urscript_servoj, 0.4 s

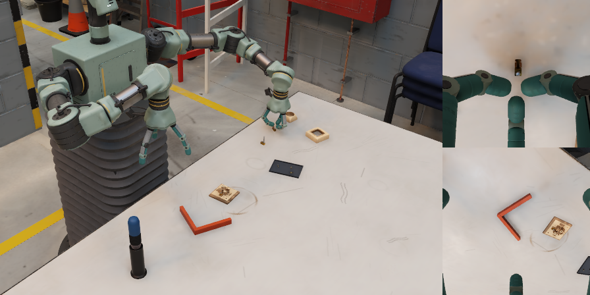R joints 99 34 -77 113 -123 130 124, 431 -136 281, 0 0 -100, 0 100 0, 142, tips 0 -82 147, 71 41 147, -71 41 147. L joints 62 73 -76 85 -128 97 78, 414 546 30, -8 4 -100, -10 99 5, 13, tips 0 14 133, 13 -7 133, -13 -7 133. Torso joints 330. Base. Camera 1406 -1093 1204, -51 65 -56, 78 62 2
servoj([1.7214, 0.5977, -1.3512, 1.9644, -2.1501, 2.2602, 2.1632]) # right
rq_move(0) # right
set_thumb([0.000, -0.082, 0.147]) # right
set_index([0.071, 0.041, 0.147]) # right
set_middle([-0.071, 0.041, 0.147]) # right
servoj([1.0768, 1.2815, -1.3273, 1.4796, -2.2301, 1.6914, 1.3604]) # left
rq_move(232) # left
set_thumb([0.000, 0.014, 0.133]) # left
set_index([0.013, -0.007, 0.133]) # left
set_middle([-0.013, -0.007, 0.133]) # left
set_torso([0.330])
set_base([0.000, 0.000, 0.0000])

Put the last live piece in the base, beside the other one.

servoj([1.0376, 1.2739, -1.3226, 1.4543, -2.2096, 1.6379, 1.3662]) # left
set_thumb([0.000, 0.015, 0.133]) # left
set_index([0.013, -0.008, 0.133]) # left
set_base([0.000, 0.000, 0.0004])
